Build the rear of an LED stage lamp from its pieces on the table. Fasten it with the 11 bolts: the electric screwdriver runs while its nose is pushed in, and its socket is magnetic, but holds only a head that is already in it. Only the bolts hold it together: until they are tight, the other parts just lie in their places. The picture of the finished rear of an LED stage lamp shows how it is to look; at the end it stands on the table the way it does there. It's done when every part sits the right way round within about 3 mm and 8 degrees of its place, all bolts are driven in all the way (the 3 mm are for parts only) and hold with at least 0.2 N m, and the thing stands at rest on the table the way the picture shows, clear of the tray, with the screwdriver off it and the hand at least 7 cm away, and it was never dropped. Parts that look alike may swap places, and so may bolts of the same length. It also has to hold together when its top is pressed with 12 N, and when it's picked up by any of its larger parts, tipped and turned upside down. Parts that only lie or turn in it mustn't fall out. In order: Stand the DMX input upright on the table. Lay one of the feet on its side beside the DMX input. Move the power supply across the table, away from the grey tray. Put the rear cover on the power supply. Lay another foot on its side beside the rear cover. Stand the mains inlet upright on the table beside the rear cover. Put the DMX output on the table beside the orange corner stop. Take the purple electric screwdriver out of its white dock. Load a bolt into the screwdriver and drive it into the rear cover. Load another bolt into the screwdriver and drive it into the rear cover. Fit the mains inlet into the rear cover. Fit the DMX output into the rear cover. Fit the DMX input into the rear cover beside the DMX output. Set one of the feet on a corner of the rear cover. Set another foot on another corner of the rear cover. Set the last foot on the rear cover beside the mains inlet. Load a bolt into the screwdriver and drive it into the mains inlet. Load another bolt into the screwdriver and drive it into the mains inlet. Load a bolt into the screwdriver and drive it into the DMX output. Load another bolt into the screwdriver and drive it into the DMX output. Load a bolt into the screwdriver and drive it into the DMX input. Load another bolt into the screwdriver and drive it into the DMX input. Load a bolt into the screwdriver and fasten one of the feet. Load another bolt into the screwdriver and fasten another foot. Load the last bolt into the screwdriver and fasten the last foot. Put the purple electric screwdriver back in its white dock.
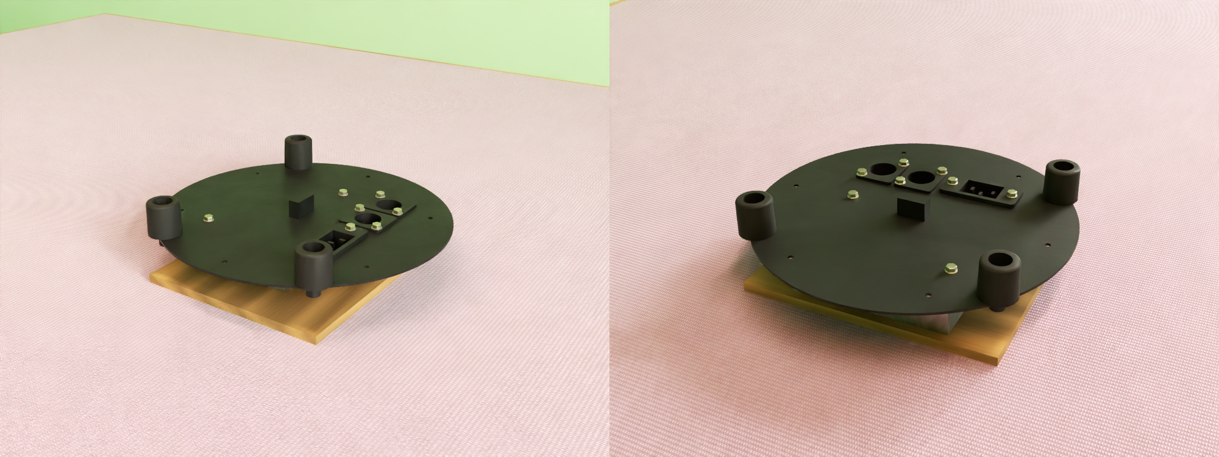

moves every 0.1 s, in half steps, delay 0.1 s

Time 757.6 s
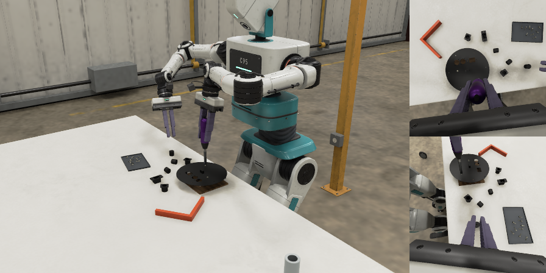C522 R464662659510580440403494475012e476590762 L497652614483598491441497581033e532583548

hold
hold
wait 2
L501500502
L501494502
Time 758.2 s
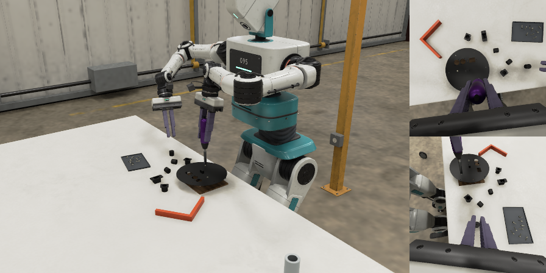C522 R464662659510580440403494475012e476590762 L497652614483598491441497581033e532583548

L502494500
hold
L502500500
L500502502
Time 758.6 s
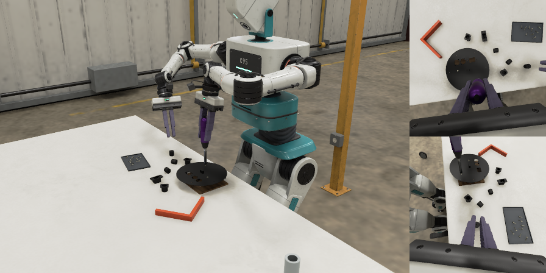C522 R464662659510580440403494475012e476590762 L497652614483598491441497581033e532583548

L500504502
L502504500
L502504500
hold
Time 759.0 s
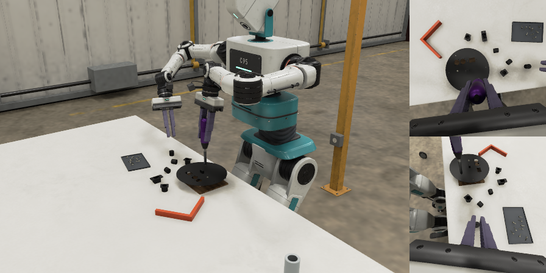C522 R464662659510580440403494475012e476590762 L497652614483598491441497581033e532583548

L502504500
hold
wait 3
L502500500
L502496500
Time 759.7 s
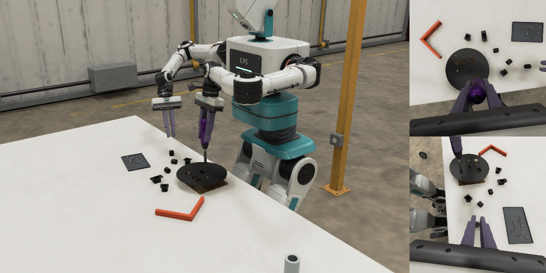C522 R464662659510580440403494475012e476590762 L497652614483598491441497581033e532583548

L502496500
hold
L502498500
L502502500
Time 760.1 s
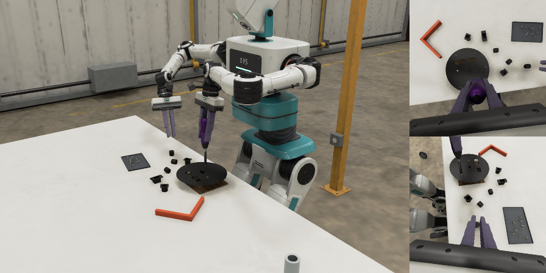C522 R464662659510580440403494475012e476590762 L497652614483598492441497581033e532583548

L502504500
L502506500
hold
hold
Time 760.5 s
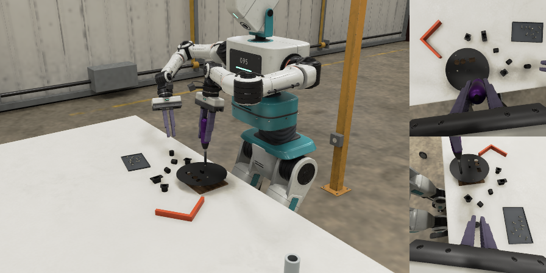C522 R464662659510580440403494475012e476590762 L497652614483598491441497581033e532583548

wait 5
L502506500
L502508500
L502512500
L504514501
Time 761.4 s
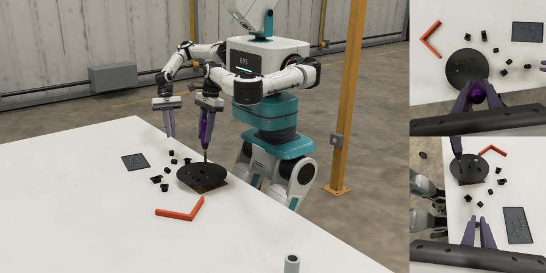C522 R464662659510580440403494475012e476590762 L497653614483598491441497581033e532583548

L502512500
hold
L502510499
hold
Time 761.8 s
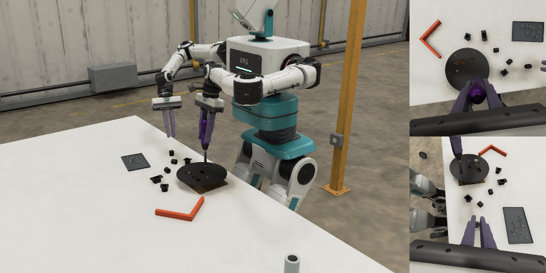C522 R464662659510580440403494475012e476590762 L497653614483598491441497581033e532583548

L504510501
hold
hold
L502510500
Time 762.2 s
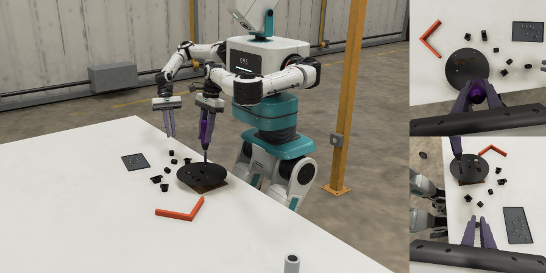C522 R464662659510580440403494475012e476590762 L497653614482598491441497581033e532584548

hold
hold
hold
hold
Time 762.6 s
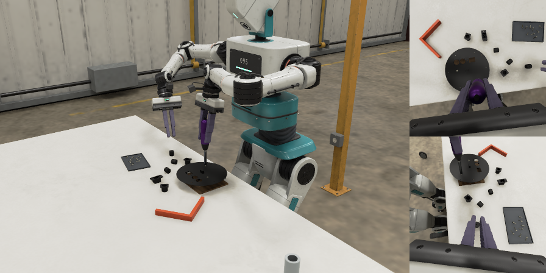C522 R464662659510580440403494475012e476590762 L497653614483598491441497581033e532584548

hold
hold
hold
hold
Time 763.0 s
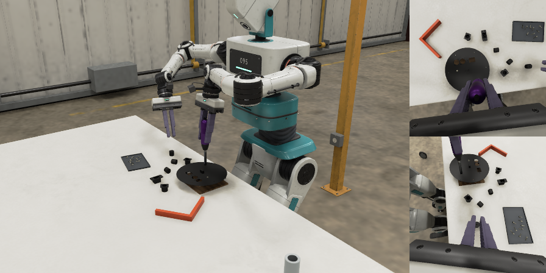C522 R464662659510580440403494475012e476590762 L497653614483598491441497581033e532584548

hold
hold
hold
hold
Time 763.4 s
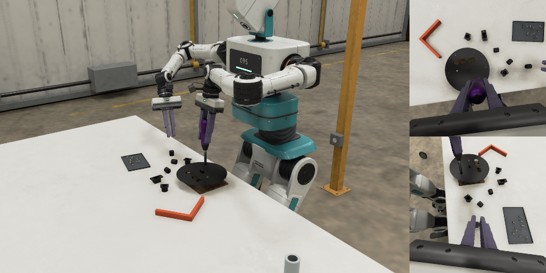C522 R464662659510580440403494475012e476590762 L497653614483598491441497581033e532584548

hold
L502510500
hold
hold
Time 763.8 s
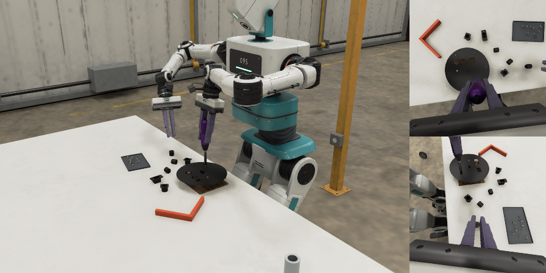C522 R464662659510580440403494475012e476590762 L497654614483598491441497581033e532584548

L502510500
hold
hold
hold
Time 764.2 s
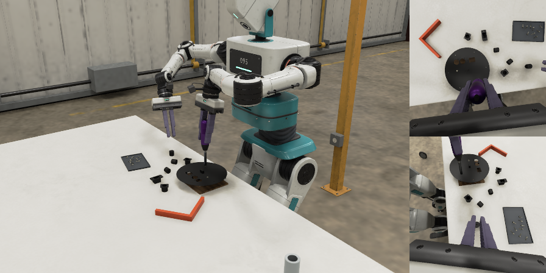C522 R464662659510580440403494475012e476590762 L497654614483598491441497581033e532584548

L502510500
hold
L502512500
hold
